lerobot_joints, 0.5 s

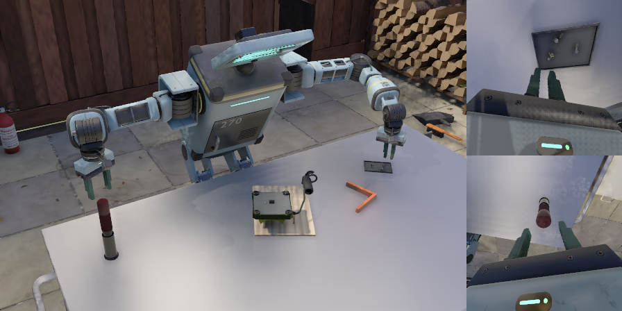R joints 111 89 -57 81 86 -114 -33, 381 -652 265, 0 1 -100, 42 -91 -1, 56. L joints 119 89 -105 104 -98 79 -41, 394 549 47, -3 8 -100, -85 -53 -2, 16. Torso joints 370. Base. Camera 1717 -903 1170, -75 40 -52, 48 88 0
{"right_j1.pos": 110.5, "right_j2.pos": 88.5, "right_j3.pos": -56.6, "right_j4.pos": 81.3, "right_j5.pos": 86.3, "right_j6.pos": -113.7, "right_j7.pos": -32.9, "right_grip.pos": 51, "left_j1.pos": 119.4, "left_j2.pos": 88.7, "left_j3.pos": -104.6, "left_j4.pos": 104.2, "left_j5.pos": -98.0, "left_j6.pos": 78.6, "left_j7.pos": -41.4, "left_grip.pos": 15, "t1.pos": 369.7, "forward.pos": 0.0, "left.pos": 0.0, "turn_left.pos": 0.0}

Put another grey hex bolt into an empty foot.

{"right_j1.pos": 110.5, "right_j2.pos": 88.5, "right_j3.pos": -56.6, "right_j4.pos": 81.3, "right_j5.pos": 86.3, "right_j6.pos": -113.7, "right_j7.pos": -32.9, "right_grip.pos": 51, "left_j1.pos": 118.0, "left_j2.pos": 88.9, "left_j3.pos": -104.5, "left_j4.pos": 103.7, "left_j5.pos": -98.3, "left_j6.pos": 77.0, "left_j7.pos": -52.1, "left_grip.pos": 18, "t1.pos": 369.7, "forward.pos": 0.1, "left.pos": 0.0, "turn_left.pos": 0.0}
